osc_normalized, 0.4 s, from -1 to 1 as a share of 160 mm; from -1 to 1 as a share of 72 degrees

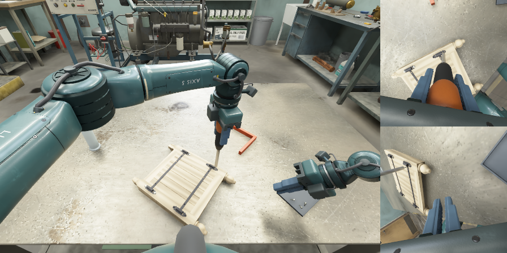R 386 -267 95, 15 67 -73, -18 -71 -68, 7. L 497 -93 207, 0 0 -100, -97 -26 0, 37. Base. Head 0 41. Camera 114 0 578, 75 0 -66, 0 -100 0

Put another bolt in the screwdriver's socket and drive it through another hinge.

[0.029, -0.226, -0.096, 0.014, 0.386, -0.494, 0.84, 0.002, 0.002, -0.006, 0.000, 0.000, 0.000, 0.50, 0.000, 0.000, 0.000, 0.000, 0.000]
